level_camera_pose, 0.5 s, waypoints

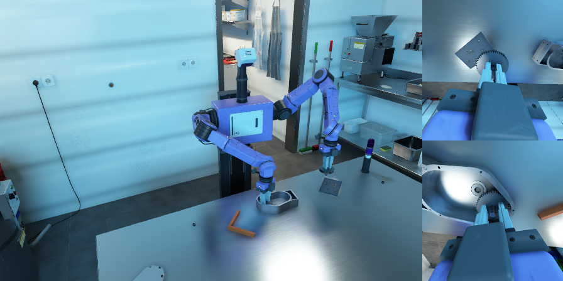R 229 918 1191, 0 100 0, -71 0 -70, 26. L 565 790 1291, -1 100 -1, -97 -1 -23, 11. Base. Camera 964, -2 43 90, 100 5 0
R557729548500600500429500430026 L641697573499600499403499477011 B500500500

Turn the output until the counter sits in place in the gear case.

R555720547 L625699566499600499409499460000
